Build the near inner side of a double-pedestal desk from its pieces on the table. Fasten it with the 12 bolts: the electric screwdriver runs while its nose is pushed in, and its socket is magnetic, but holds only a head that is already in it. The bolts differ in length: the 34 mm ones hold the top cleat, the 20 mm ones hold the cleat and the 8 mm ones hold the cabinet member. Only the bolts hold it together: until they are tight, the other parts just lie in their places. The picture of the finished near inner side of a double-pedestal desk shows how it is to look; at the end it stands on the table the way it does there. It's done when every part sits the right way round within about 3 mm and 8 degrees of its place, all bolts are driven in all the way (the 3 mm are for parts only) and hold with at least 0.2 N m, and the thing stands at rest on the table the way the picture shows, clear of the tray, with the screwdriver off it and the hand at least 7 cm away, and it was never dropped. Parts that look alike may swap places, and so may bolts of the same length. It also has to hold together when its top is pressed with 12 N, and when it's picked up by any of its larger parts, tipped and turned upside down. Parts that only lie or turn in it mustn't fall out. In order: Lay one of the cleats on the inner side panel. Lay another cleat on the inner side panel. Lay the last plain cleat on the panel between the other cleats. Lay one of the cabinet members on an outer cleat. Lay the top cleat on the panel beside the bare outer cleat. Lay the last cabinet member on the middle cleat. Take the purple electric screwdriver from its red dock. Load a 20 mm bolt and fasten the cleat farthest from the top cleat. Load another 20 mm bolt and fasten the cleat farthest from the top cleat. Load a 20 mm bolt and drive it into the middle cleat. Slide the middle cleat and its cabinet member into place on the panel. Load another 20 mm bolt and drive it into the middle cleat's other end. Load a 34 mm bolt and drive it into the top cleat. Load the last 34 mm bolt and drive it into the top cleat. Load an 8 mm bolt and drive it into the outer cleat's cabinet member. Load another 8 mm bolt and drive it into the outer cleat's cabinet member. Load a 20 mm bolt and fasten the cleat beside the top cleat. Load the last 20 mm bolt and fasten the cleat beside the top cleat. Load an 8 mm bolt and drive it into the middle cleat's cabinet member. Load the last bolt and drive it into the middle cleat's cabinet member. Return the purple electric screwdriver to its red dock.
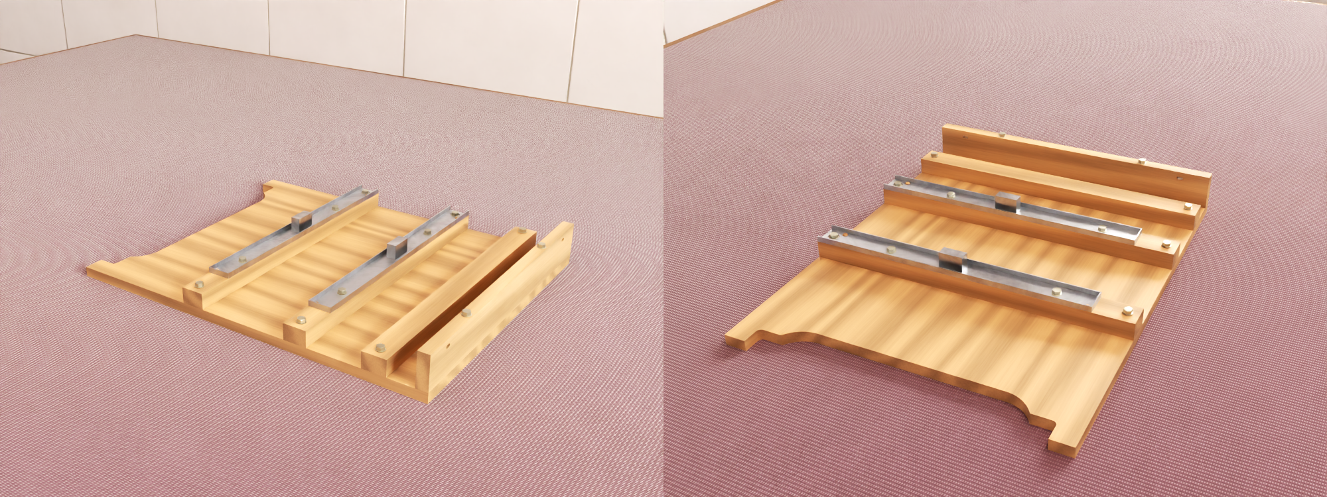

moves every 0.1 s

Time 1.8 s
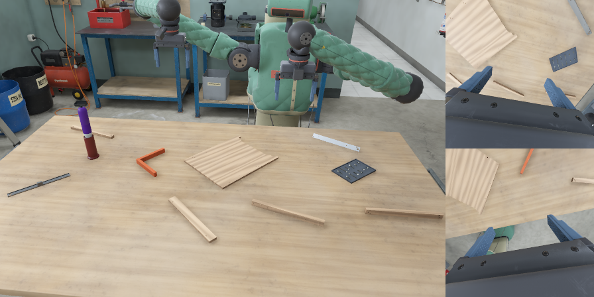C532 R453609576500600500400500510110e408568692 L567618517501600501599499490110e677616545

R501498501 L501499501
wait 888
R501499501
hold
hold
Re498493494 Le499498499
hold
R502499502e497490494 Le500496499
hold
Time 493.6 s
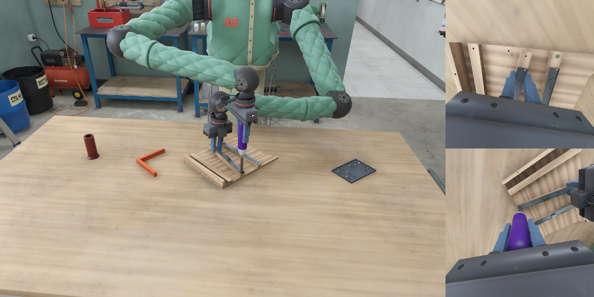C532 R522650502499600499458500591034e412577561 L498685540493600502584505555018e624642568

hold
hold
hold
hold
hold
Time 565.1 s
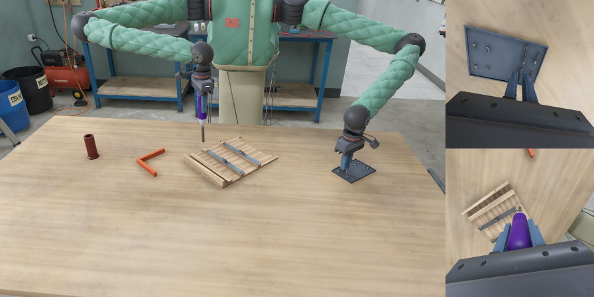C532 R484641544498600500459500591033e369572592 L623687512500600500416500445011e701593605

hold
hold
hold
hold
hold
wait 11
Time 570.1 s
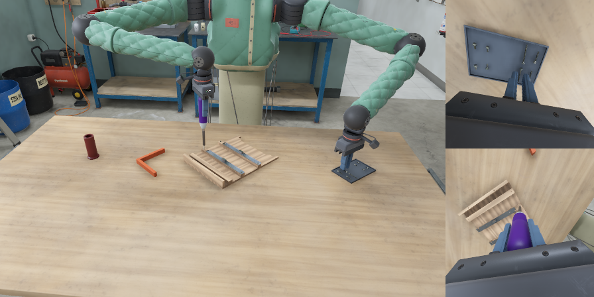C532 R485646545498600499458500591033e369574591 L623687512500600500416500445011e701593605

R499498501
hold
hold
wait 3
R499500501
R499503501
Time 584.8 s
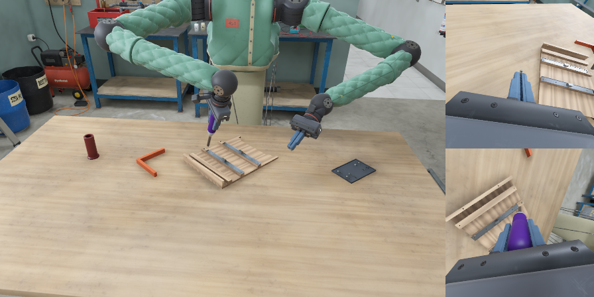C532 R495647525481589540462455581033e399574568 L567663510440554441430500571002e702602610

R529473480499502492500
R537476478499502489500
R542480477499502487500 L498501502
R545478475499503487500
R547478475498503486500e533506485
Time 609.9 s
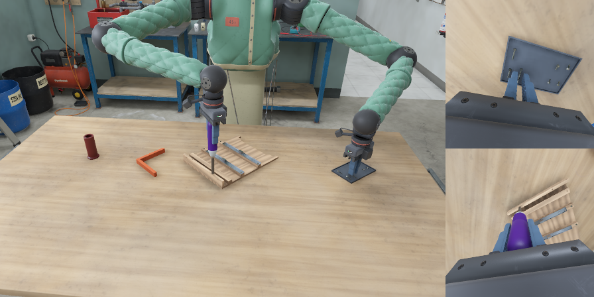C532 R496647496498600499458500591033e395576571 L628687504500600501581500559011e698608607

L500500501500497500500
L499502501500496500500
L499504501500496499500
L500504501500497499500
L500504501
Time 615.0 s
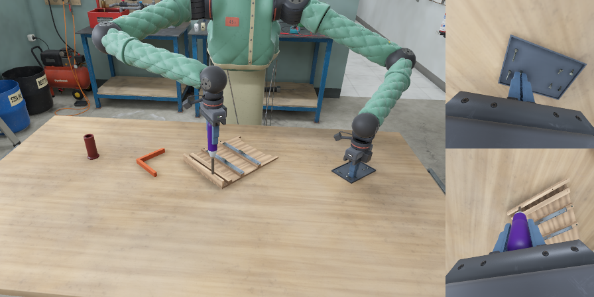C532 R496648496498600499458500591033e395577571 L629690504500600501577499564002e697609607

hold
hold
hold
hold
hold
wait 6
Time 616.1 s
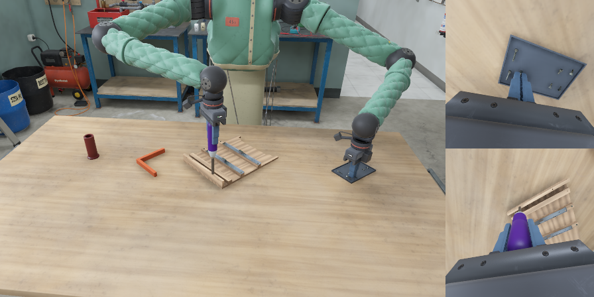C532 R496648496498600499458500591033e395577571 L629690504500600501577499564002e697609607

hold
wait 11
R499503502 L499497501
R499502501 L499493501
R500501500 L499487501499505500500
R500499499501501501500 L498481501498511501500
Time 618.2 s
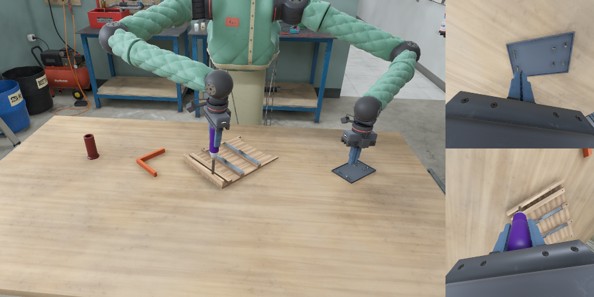C532 R498647491492599513459485590033e406576565 L625675503492599491599508509002e702602611

R508502484511500505500 L487469501488548502500e507488504
R507503485511500505500 L487469502486548500500
R507503486510500505500 L486469502484547498500
R506501486509500504500 L484471502483548497500
R506497487507500503500 L481476502481547496500
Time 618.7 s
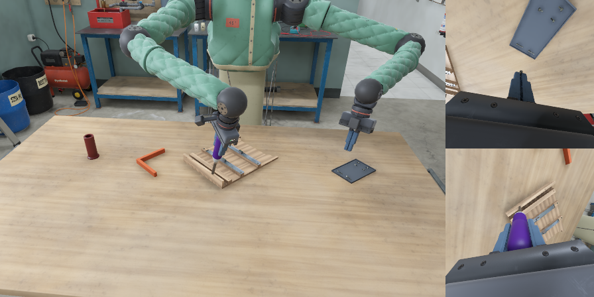C532 R502649483482592535462461584033e426577556 L618660503479595478571499429002e707595616

R507491489505500502500e539494489 L477482502480546495500
R507485492504500502500e537484489 L473488504479545494500e499500498
R512477494502500499500 L471492505478544493500
R519473499500501495500 L469495505476545491500
R529472505499502490500 L467498506476543490500
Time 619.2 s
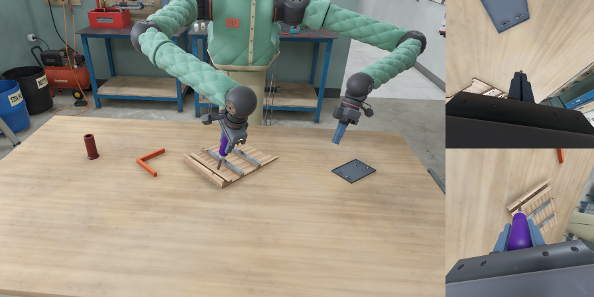C532 R508641478483590540462457582033e436571553 L604655505466587465496462408002e708594618

R537472511499503486500 L467497505474542489500
R544473517499504484500e505503499 L467497505473541488500
R550474522499504482500 L466497506471540486500e494507491
R552474524499504481500 L466497506470539485500
R551474524498504481500 L468496505469538484500
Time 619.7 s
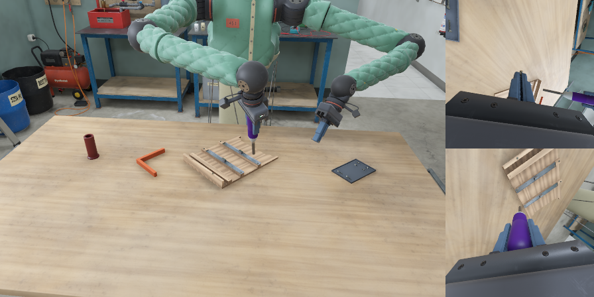C532 R532628486511592537457471585033e433570554 L587653507455576454431437464002e707596616

R544480521498504483500 L469503506470536484500
R537484517499504486500 L471505505469534483500
R528490513500503489500 L472509506467533482500
R518496510500501493500 L475513505467531482500
R510499506 L478514505469528483500
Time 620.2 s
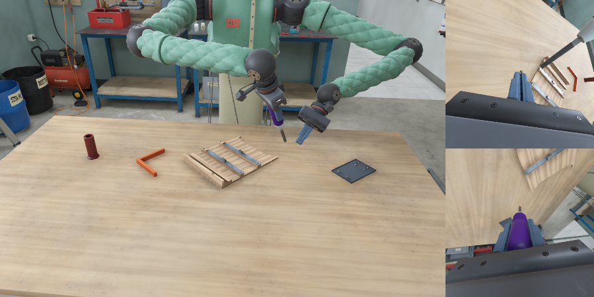C532 R549622494533588534456482588033e431576554 L574657509446564446416461538002e704600612

R504501504 L483512504474522485500
R500501503 L486509504480516489500
L490505503487510493500
L495503502493506496500
hold
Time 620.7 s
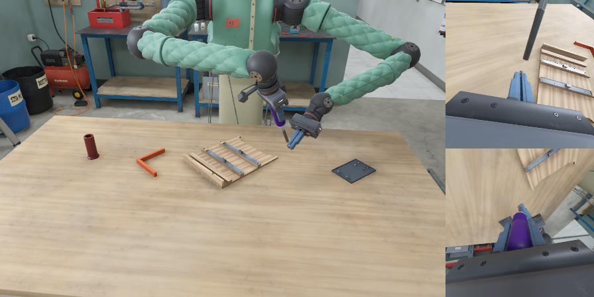C532 R551623495534588534456483588033e432577554 L567663510440555442430499571002e702604611

L499499502
hold
hold
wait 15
R500499502
R502502503
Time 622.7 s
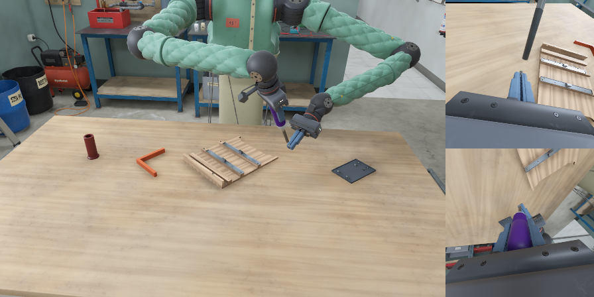C532 R551623495534588534456483588033e432577554 L567663510440555442430499571002e702603611

R503505505
R503506506
R503506505
R502505504
R501503503 L499498501
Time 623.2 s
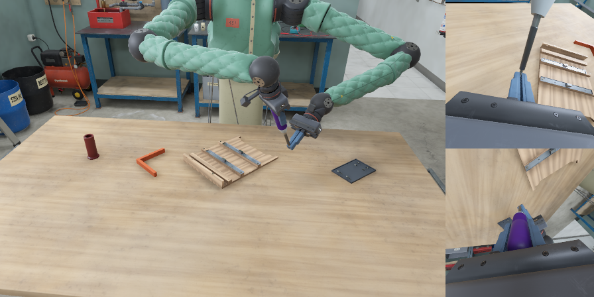C532 R553628497534588534456483588033e432579554 L567663510440555442430499571002e702603611

R501502503
R501502504
R502503504
R502504504 L499496501499500500500
R502504504
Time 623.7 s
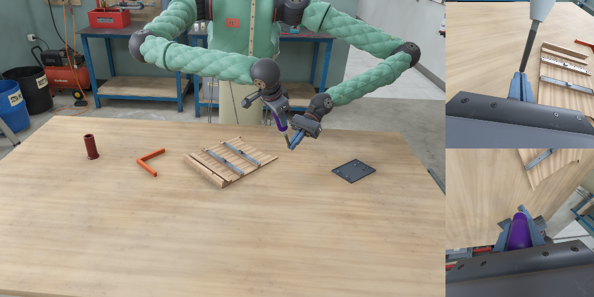C532 R554630498534588534456483588033e433580554 L567663510440555442430499571001e702603611

hold
R500501503 L497496500499500500490
R500501503500500499500
hold
R500499503
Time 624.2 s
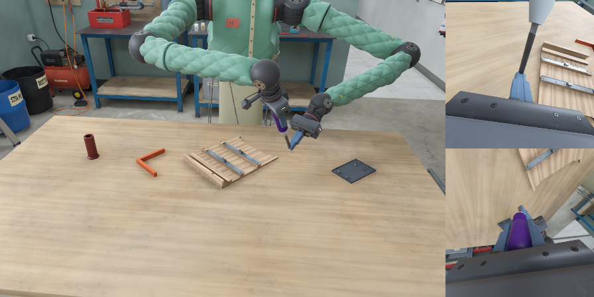C532 R554630498534588534456483588033e433581555 L567663510441556442430500571000e702603611

R500497502
R499496502
R499496501
hold
hold
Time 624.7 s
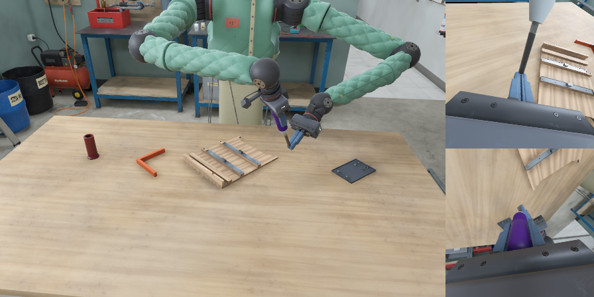C532 R554629498534588534456483588033e433580555 L567663510440555442430500571001e702603611

R499498502
L499498501500500500504
hold
hold
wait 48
L499498501499500501515
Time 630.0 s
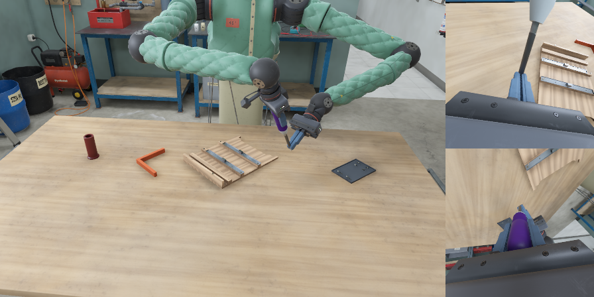C532 R554629498534588534456483588033e432580555 L567663510440555442430499571002e702603611

L499498501499500501509
L499499501500500500500
hold
hold
R499497501 L499498502
L500497503
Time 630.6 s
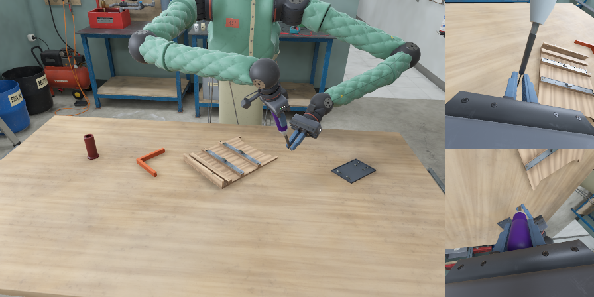C532 R554629498534587534456483588033e432580555 L567663510440555442430499571011e702603611

L503495505
R498497501 L506494507
R494495502499500500500 L512492510502499500500
R488494503499500501500 L518493511506497500500
R478494505498500503500 L529495510511493500500
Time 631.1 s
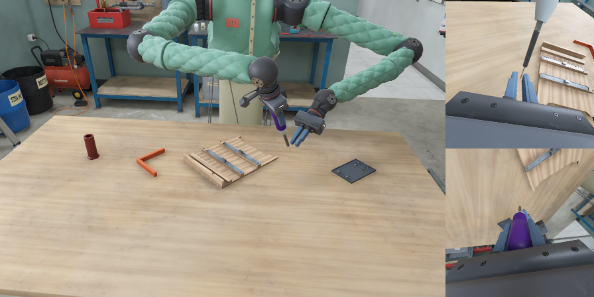C532 R552629498534588533456483588033e430580555 L572661513441557443429496570011e705599615

R468496508496500504500 L537500509516489500500
R457496511494500505500 L546507507523485499500
R449497513494500506500 L552510503527481498500
R445498515494500507500 L554511501529478498500
R443500517493500508500e460488517 L557512500529476497500
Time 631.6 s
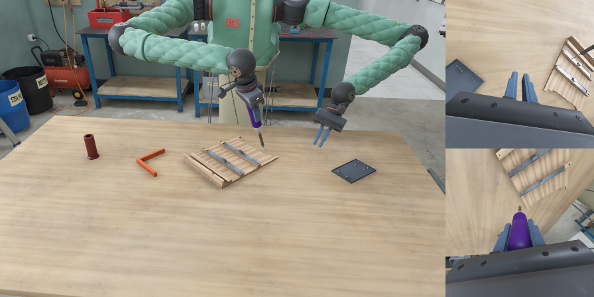C532 R529628503524594524457488590033e411575562 L597664515457579456412475540011e711587622

R443499517493500508500 L557512501527475495500e500493497
R442498517493500508500 L560512501527473493500
R443496517493500507500 L558512500525471491500
R442500518493500507500 L554519501523471490500
R441498517493500508500 L549521501520472489500
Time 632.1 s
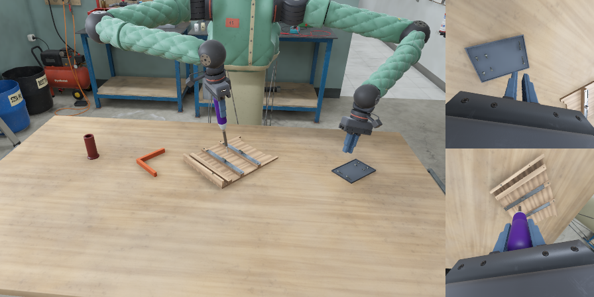C532 R503629511513598512459494591033e387567575 L624671516480596479403478488011e712585622

R445498516493500508500 L541523501516476489500
R452500515494500506500 L531524502512482491500
R460502513495500505500 L521523502509487493500
R470504510497500504500 L512519501505492495500
R481506506498500503500 L505512500
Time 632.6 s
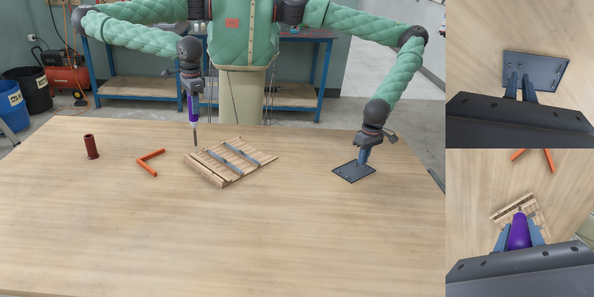C532 R477631518501600501459500591033e372565589 L641684516499600499412499452011e709589617

R490507504 L501508500500499499500
R496506503 L499504501
R498504501
hold
R499499501
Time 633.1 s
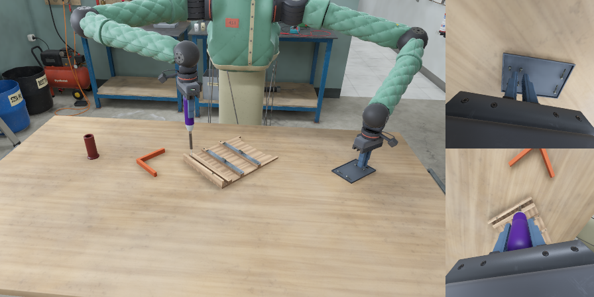C532 R474634519499600500459500591033e370567590 L642687516500600500413500451011e708590616

hold
hold
hold
hold
hold
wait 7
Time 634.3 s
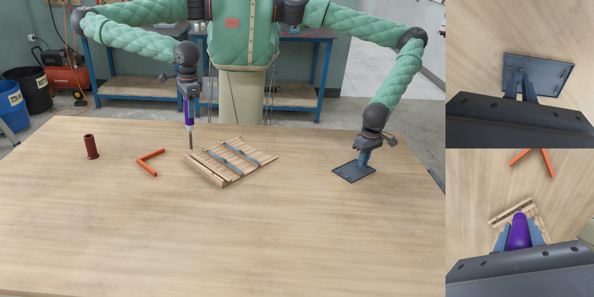C532 R474635519499600500459500591033e370567590 L642687516500600500413500451011e708590616

hold
hold
hold
hold
hold
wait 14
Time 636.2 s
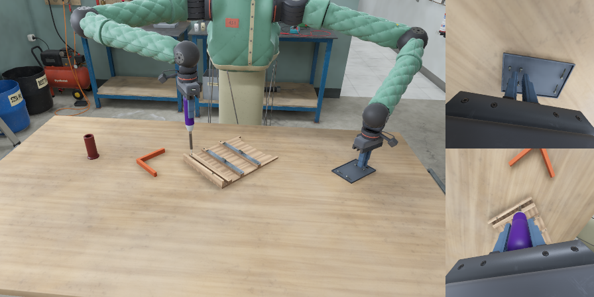C532 R474635519499600500459500591033e370567590 L642687516500600500413500451011e708590616

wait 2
R500500502
R500503502
R500504502e505501495
R499503501
R499501501
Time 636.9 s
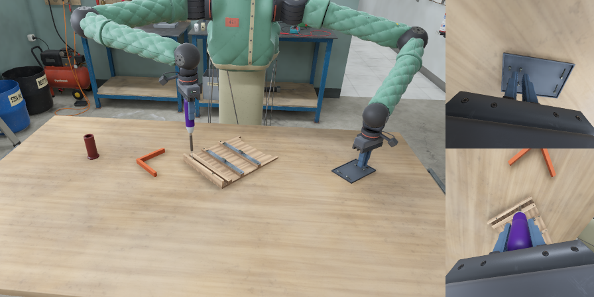C532 R474637519499600500459500591033e370567590 L642687516500600500413500451011e708589616

hold
hold
hold
hold
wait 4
R499500502
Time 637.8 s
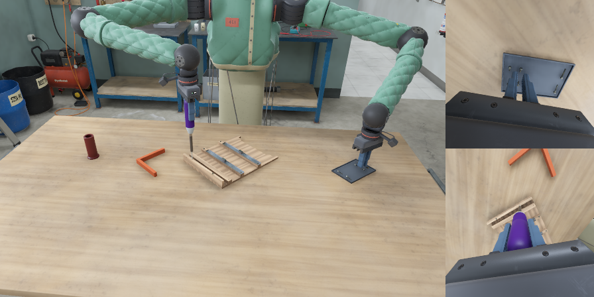C532 R474637519499600500459500591033e370567590 L642687516500600500413500451011e708589616

R499502502
R499502502
hold
hold
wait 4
R499498501
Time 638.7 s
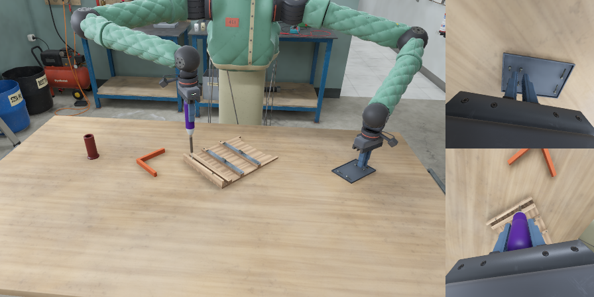C532 R474639520499600500459500591033e370568590 L642687516500600500413500451011e708589616

R499500501
R499502501
R499503501
R499504501
R500504501
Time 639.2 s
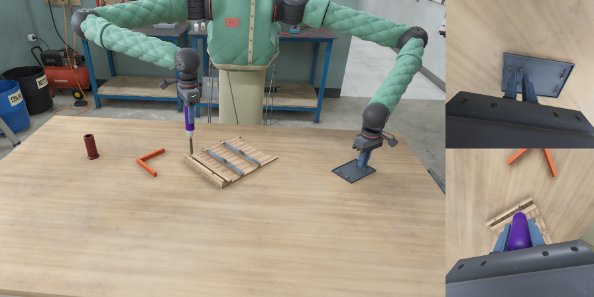C532 R474641519499600500459500591033e370569590 L642687516500600500413500451011e708589616

R500504502
R499504502
R499504501
R499504501
R499504501
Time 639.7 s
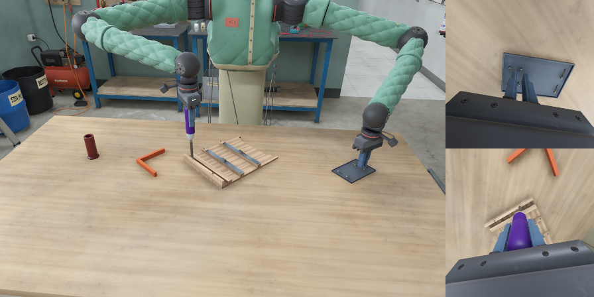C532 R474644519499600500459500591033e371570590 L642687516500600500413500451011e708589616

R499504501
R499503501
R499504502
R499504502
hold
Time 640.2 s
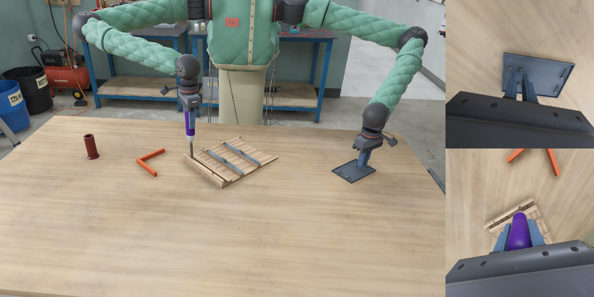C532 R474646520499600499459500591033e371571590 L642687516500600500413500451011e708589616

R499502501
hold
hold
hold
R499503502e503539501
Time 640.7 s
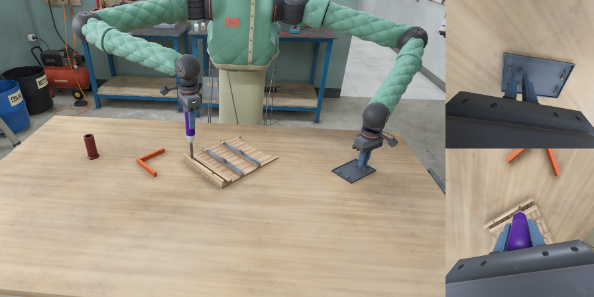C532 R474646519499600500459500591033e371571590 L642687516500600500413500451011e708589616

hold
hold
hold
hold
R499503502
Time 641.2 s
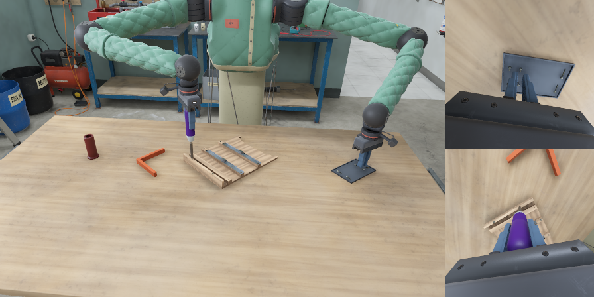C532 R474646519499600500459500591033e370580591 L642687516500600500413500451011e708590616

hold
R499503501
R499503501
hold
R499504502
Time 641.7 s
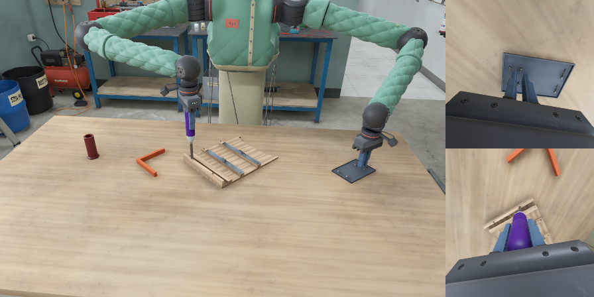C532 R474647519499600500459500591033e371580591 L642687516500600500413500451011e708590616

hold
hold
hold
hold
R499504501
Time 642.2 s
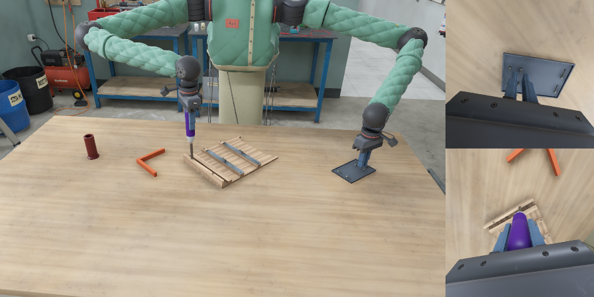C532 R474647519499600500459500591033e371580591 L642687516500600500413500451011e708590616

hold
hold
hold
hold
hold
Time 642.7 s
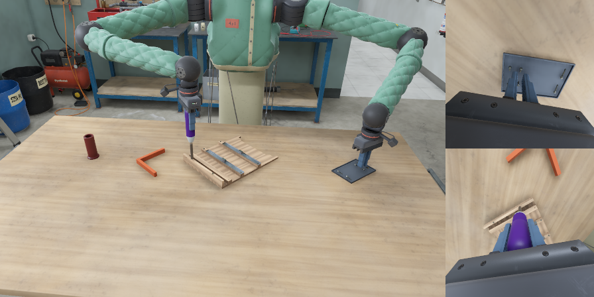C532 R474647519499600500459500591033e371581591 L642687516500600500413500451011e708590616

R499504502
hold
hold
hold
hold
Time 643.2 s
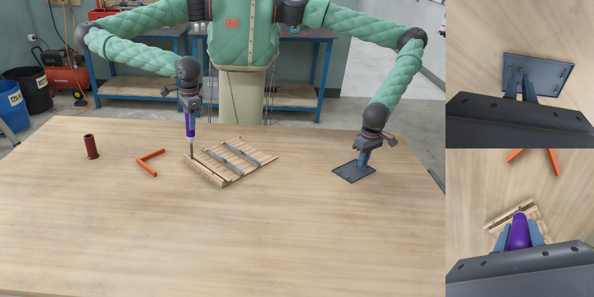C532 R474647519499600500459500591033e371581591 L642687516500600500413500451011e708590616

hold
hold
R499504502
hold
hold
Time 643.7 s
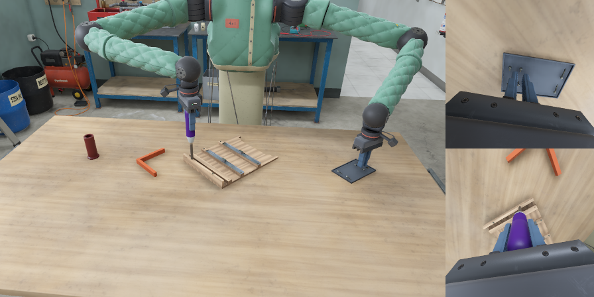C532 R475647519499600499459500591033e371581591 L642687516500600500413500451011e708590616

hold
hold
R499504501 L499499501
L499500501500499500500
L499502501500498500500
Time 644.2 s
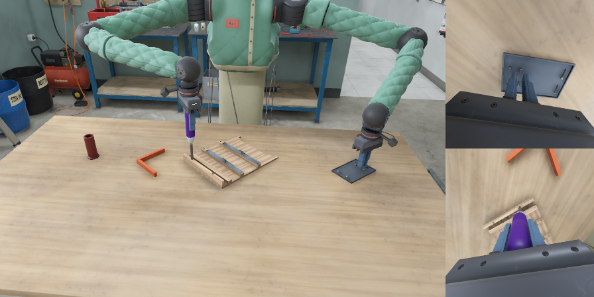C532 R475648519499600500459500591033e371581591 L641687516500600500413500451011e708590616

L499503501501497500500
L499504501501497500500
L500503501500498500500
R499504502 L500502501
L500501501
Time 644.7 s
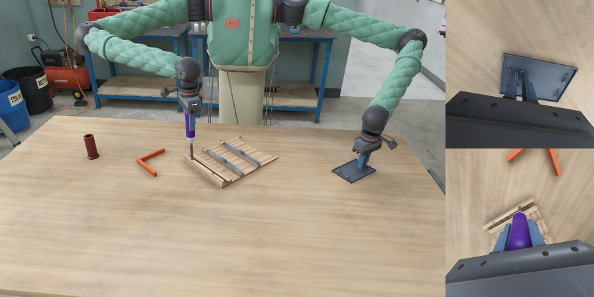C532 R475648519499600500459500591033e371581591 L641690516500600500415500448011e708591615

hold
R499504501500500500500
L499498501500500500496
hold
hold
